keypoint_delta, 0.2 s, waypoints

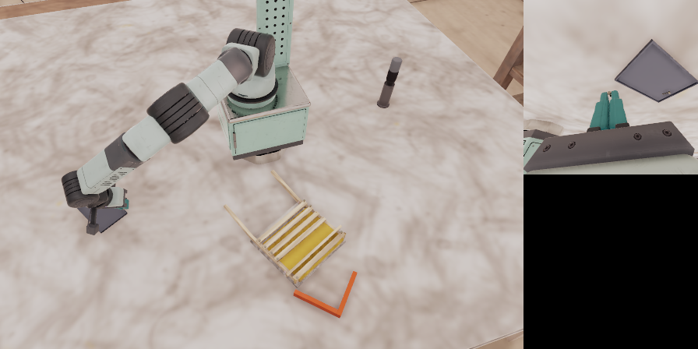R -410 946 640, 11 90 41, -99 12 0, 6. Camera 1010, 0 78 62, 100 0 0

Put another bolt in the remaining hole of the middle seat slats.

R523495492490503498499504491
